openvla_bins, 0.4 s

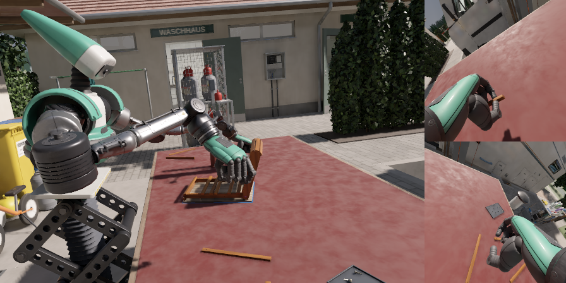R 61 114 760, 10 97 23, 84 4 -54, 13, tips 17 28 107, 17 67 108, 6 43 74, -10 40 66, -21 39 60. L 178 87 1465, 14 98 15, -95 17 -25, 0, tips 18 -36 106, 19 -53 108, 7 -45 63, -10 -43 56, -22 -42 51. Base. Camera 481, -9 -97 -22

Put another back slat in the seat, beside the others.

128 122 128 128 128 128 33 128 128 128 128 128 128 128 128 128 128 128 128 128 128 128 110 88 76 171 196 132 0 128 129 129 128 128 128 128 128 128 128 128 128 128 128 128 128 128 128
